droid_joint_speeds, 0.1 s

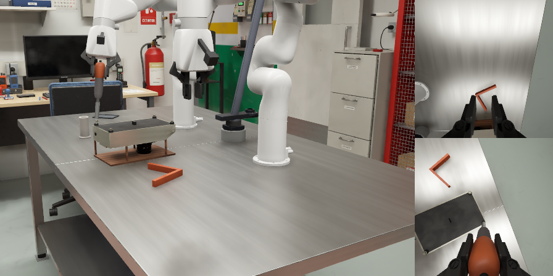R joints 1 1 29 110 8 50 -45, 531 -31 300, 22 27 -94, 93 -35 12, 34. L joints 5 -15 -23 121 -6 73 -106, 441 481 290, 0 0 -100, 100 0 0, 25. Camera 983 1499 439, -48 -84 -23, -87 50 0

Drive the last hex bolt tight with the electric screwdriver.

[0.01, -0.04, 0.01, 0.08, -0.05, -0.07, 0.04, 1.00, 0.00, 0.00, 0.00, 0.00, 0.00, 0.00, 0.00, 0.72]
